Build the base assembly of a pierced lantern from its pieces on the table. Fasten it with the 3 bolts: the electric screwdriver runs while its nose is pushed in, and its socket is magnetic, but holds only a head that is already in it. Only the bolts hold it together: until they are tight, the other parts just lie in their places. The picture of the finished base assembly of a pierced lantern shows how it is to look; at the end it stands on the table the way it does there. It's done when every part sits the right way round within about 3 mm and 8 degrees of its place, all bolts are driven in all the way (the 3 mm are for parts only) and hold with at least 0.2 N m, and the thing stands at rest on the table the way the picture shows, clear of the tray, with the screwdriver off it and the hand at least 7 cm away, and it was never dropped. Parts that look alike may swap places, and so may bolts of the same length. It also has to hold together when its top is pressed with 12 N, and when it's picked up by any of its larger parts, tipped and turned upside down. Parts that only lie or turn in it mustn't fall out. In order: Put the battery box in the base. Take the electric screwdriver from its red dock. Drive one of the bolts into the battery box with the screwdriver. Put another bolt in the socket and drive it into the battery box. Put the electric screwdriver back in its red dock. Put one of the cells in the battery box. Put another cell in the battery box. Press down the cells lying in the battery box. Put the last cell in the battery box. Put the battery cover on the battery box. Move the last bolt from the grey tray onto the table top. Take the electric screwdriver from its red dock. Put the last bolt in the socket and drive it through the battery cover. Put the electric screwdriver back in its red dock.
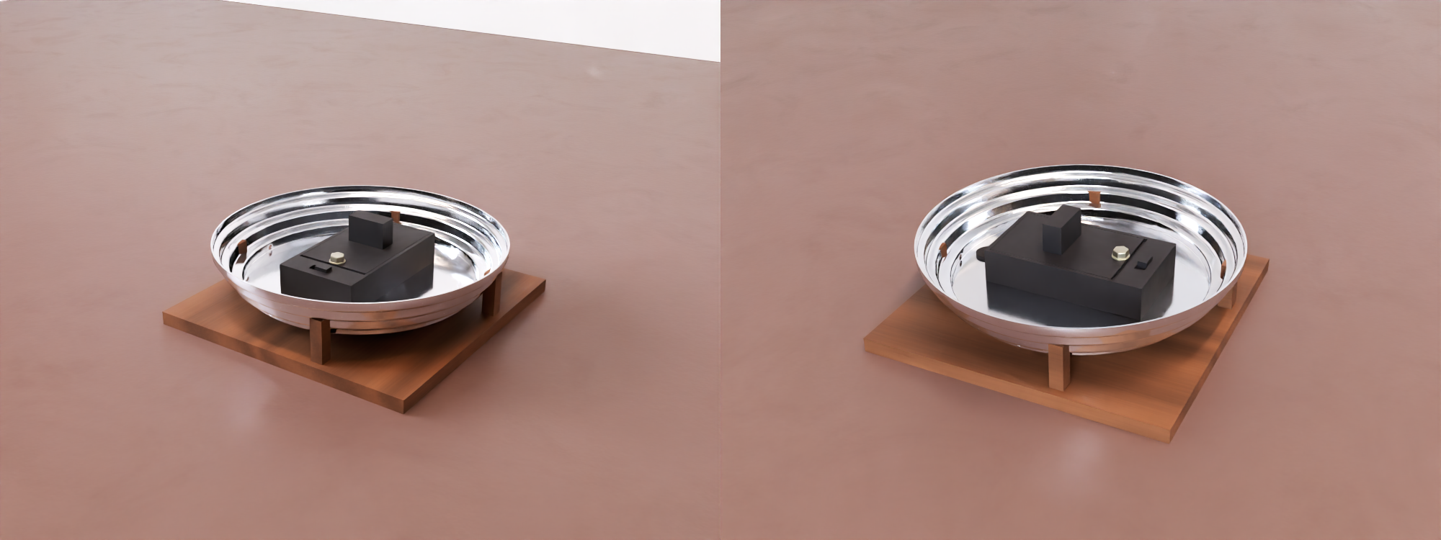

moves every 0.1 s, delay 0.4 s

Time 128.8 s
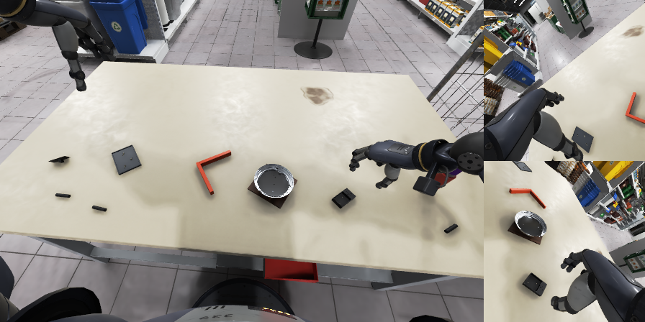C553 R585618322503600502443500582058t515510625i524583625m506583625r490540566l479539559e634581231 L425556350500600500493500400096t515512623i521394624m504394625r487393622l472396602e382566290

R499519501
R501513501
R501508500
hold
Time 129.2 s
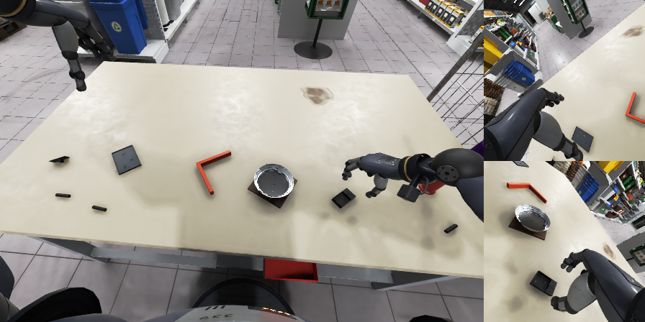C553 R585630322500600500445500584058t515510625i524583625m506583625r490540566l479539559e631587230 L425556350500600500493500400096t515512623i521394624m504394625r487393622l472396602e382566290

hold
hold
hold
hold
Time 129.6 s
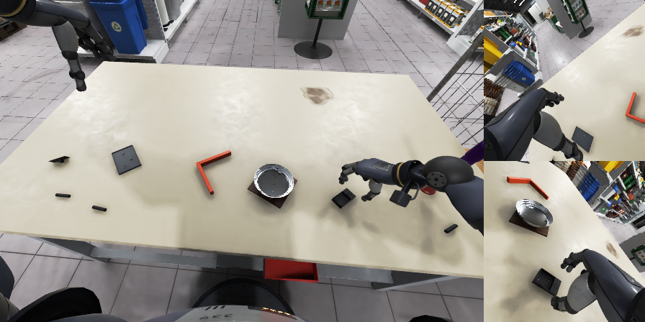C553 R585634322500600500445500584058t515510625i524583625m506583625r490540566l479539559e630588230 L425556350500600500493500400096t515512623i521394624m504394625r487393622l472396602e382566290

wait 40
R498504499
R496508498
R493513499
R492517500500501500500
R494518499
R496516498
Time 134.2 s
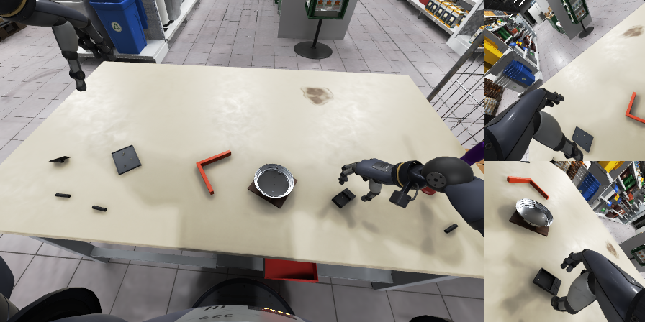C553 R584635322501600500445500584058t515510625i524583625m506583625r490540566l479539559e630589230 L425556350500600500493500400096t515512623i521394624m504394625r487393622l472396602e382566290

R498512499
R500508499
R501504500
hold
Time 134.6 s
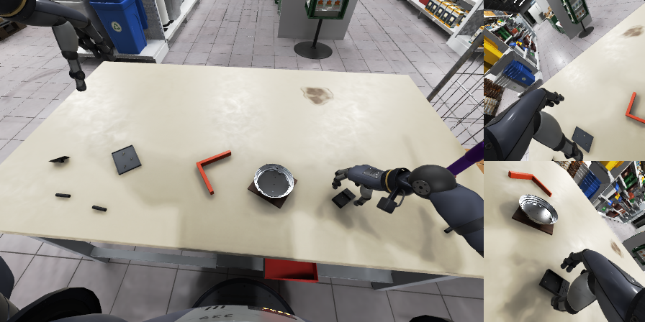C553 R582642321500600500446500584058t515510625i524583625m506583625r490540566l479539559e628594229 L425556350500600500493500400096t515512623i521394624m504394625r487393622l472396602e382566290

hold
Rt500504500i500497500m500497500
Rt500506500i500495500m500495500
hold
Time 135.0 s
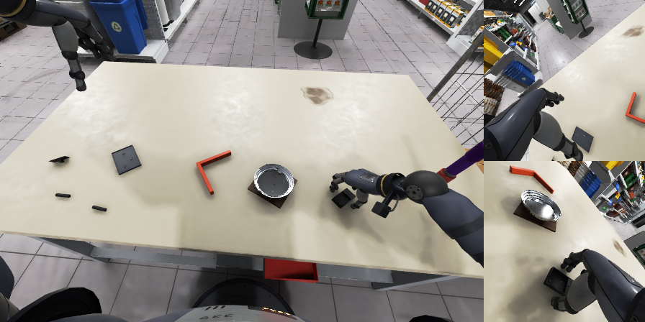C553 R582646321500600500446500584058t515510625i524583625m506583625r490540566l479539559e627595229 L425556350500600500493500400096t515512623i521394624m504394625r487393622l472396602e382566290

Rt500504500i500495500m500495500
Rt500504500i500495500m500495500
Rt500504500i500495500m500495500
Rt500504500i500494500m500495500
Rt500504500i500494500m500495500
Rt500505500i500494500m500495500
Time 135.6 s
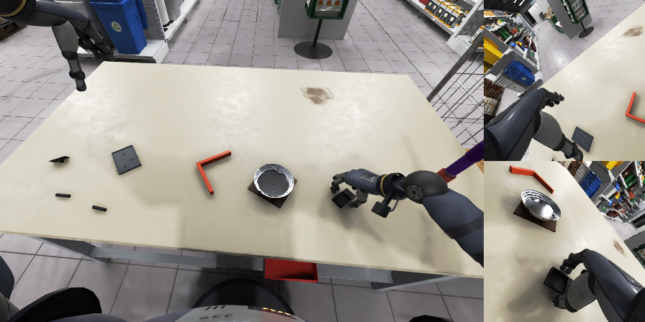C553 R582645321500600500446500584047t515516625i524578626m506578625r490540566l479539559e627595229 L425556350500600500493500400096t515512623i521394624m504394625r487393622l472396602e382566290

Rt500505500i500494500m500495500
Rt500500499i500499500m500495500
R500498499t500507499i499496499m500498499r500501499
R500496499t501514497i499494498m500496498r500500497l500501498
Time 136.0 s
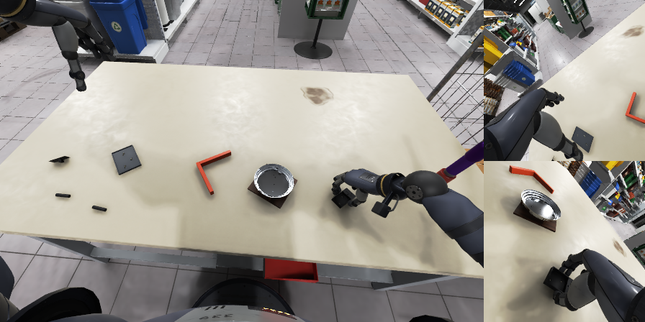C553 R582645321500600500446500584036t515520625i524571626m506572625r490540566l479539559e627595229 L425556350500600500493500400096t515512623i521394624m504394625r487393622l472396602e382566290

R500490499t502521495i499491497m500494497l501500497
R500484500r500500497l501501497
R500483500i499490498m500492498r500500497l501501498
R499487499m499491497r500500497l501500498
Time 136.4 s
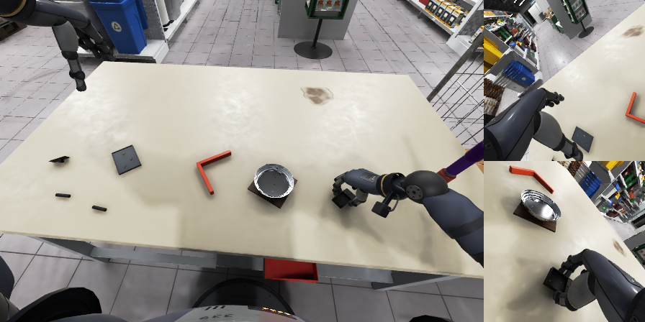C553 R582645321501600500446500584033t515520625i524568626m506569625r490540566l479539559e627594229 L425556350500600500493500400096t515512623i521394624m504394625r487393622l472396602e382566290

R499493499i498490498r500500497l500500498
R500497500t502517496r500500497l500500498
Rl500500498
Rr500501497l500501498
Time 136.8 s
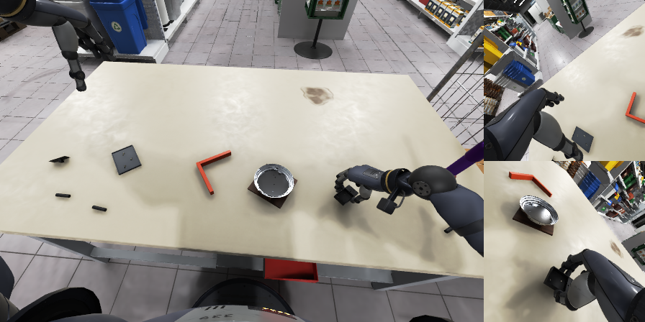C553 R582639321501600500446500584031t515523624i524569625m507569625r490540562l479540556e629591229 L425556350500600500493500400096t515512623i521394624m504394625r487393622l472396602e382566290

Rm500492497l500501498
Rt501518496
Rr500501499l500501499
Rl500501499
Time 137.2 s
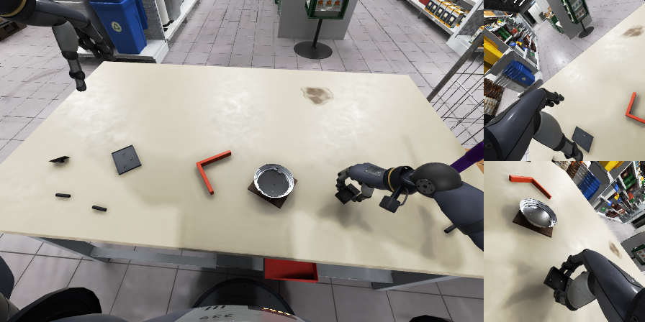C553 R581638321501600500446500584031t515523624i524569626m506569625r490540559l479540553e629591229 L425556350500600500493500400096t515512623i521394624m504394625r487393622l472396602e382566290

Rr500502499
hold
hold
Rr499501500
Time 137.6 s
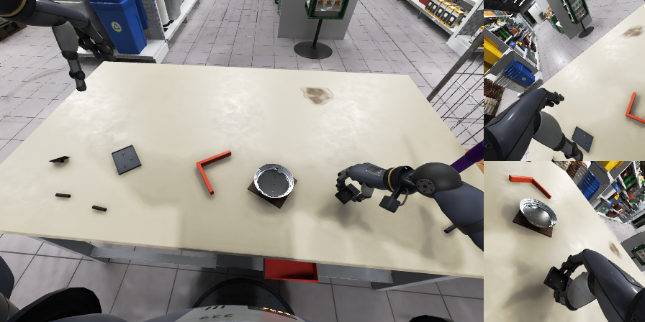C553 R581638321501600500446500584031t515523624i524569626m506569625r490541557l478541552e629591229 L425556350500600500493500400096t515512623i521394624m504394625r487393622l472396602e382566290

hold
hold
hold
hold
Rt501518496
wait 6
